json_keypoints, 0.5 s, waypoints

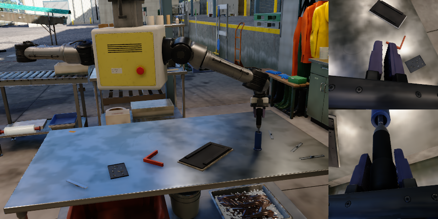R 367 -622 215, -26 0 -97, 0 -100 0, 35. L 340 256 540, -3 -88 -47, -100 6 -5, 8. Base. Camera -1380 -435 819, 93 20 -31, 19 -98 -5
{"right": {"points": [397.9, -621.6, 331.3, 367.1, -594.6, 215.3, 367.1, -649.2, 215.4]}, "left": {"points": [343.5, 361.9, 596.6, 326.1, 257.1, 539.2, 353.8, 255.3, 540.7]}, "base": [0.0, 0.0, 0.000]}

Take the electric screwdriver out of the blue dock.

{"right": {"points": [397.9, -622.1, 414.3, 366.9, -612.3, 298.4, 366.9, -632.3, 298.4]}, "left": {"points": [304.2, 342.6, 511.1, 281.9, 254.3, 431.7, 310.1, 248.9, 435.0]}}
